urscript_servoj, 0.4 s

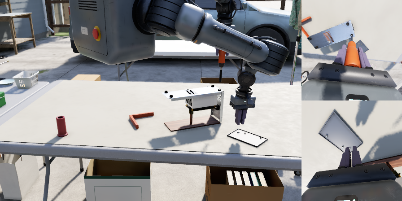R joints 62 35 -83 81 -72 -19 67, 503 -188 80, 4 8 -100, -90 44 0, 10. L joints 115 -5 -122 69 -67 35 27, 549 -25 353, 0 0 -100, 67 -74 0, 35. Torso joints 486. Base. Camera -522 -924 642, 55 75 -36, 80 -60 -2
servoj([1.0788, 0.6032, -1.4451, 1.4198, -1.2554, -0.3383, 1.1723]) # right
rq_move(229) # right
servoj([2.0153, -0.0943, -2.1218, 1.1999, -1.1683, 0.6187, 0.4651]) # left
rq_move(161) # left
set_torso([0.486])
set_base([0.000, 0.000, 0.0000])

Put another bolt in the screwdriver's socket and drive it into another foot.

servoj([1.0210, 0.5402, -1.3509, 1.3338, -1.2586, -0.4446, 1.6640]) # right
rq_move(228) # right
servoj([2.0164, -0.0981, -2.1240, 1.1935, -1.1702, 0.6235, 0.4618]) # left
rq_move(188) # left
